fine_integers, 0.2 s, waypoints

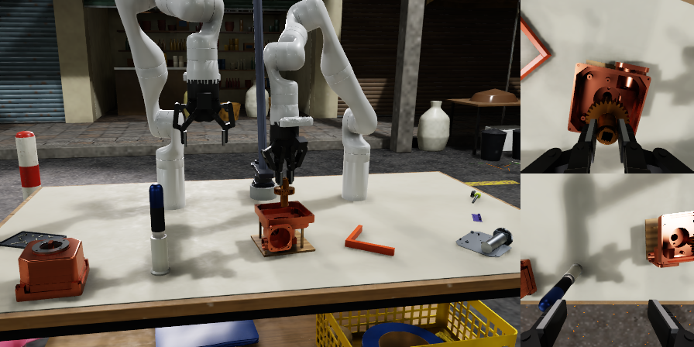R 494 -228 307, 0 0 -100, 0 100 0, 85. L 436 -15 198, 3 1 -100, 30 -95 0, 23. Camera 1592 -265 513, -96 15 -25, 16 99 0
49367,-22750,30746,15,-31400,9,8533,43608,-1513,19758,-30951,-4775,-477,2311

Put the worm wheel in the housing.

49363,-22763,30745,12,-31400,5,8533,43355,-1474,17258,-30655,-5826,49,1229
